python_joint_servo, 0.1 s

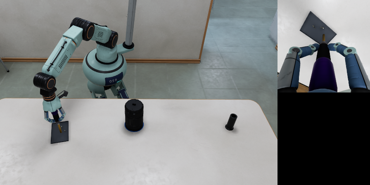R joints 54 43 66 9 66 -47, 350 -505 143, 0 0 -100, 98 -19 0, 22, tips 0 -20 146, 17 9 146, -15 8 145. Torso joints 205. Base. Camera 1317 -610 1109, -63 40 -66, 53 85 1
arm.servo_j([0.947, 0.747, 1.152, 0.155, 1.144, -0.812])
arm.gripper.move(0.022)
arm.move_thumb(0.000, -0.020, 0.146)
arm.move_index(0.017, 0.009, 0.146)
arm.move_middle(-0.015, 0.008, 0.145)
torso.move(0.205)
base.move(0.000, 0.000, 0.000)

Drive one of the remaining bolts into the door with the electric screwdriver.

arm.servo_j([0.938, 0.728, 1.183, 0.154, 1.129, -1.076])
arm.gripper.move(0.023)
arm.move_thumb(0.002, 0.012, 0.126)
arm.move_index(-0.021, -0.016, 0.109)
arm.move_middle(0.016, -0.011, 0.119)
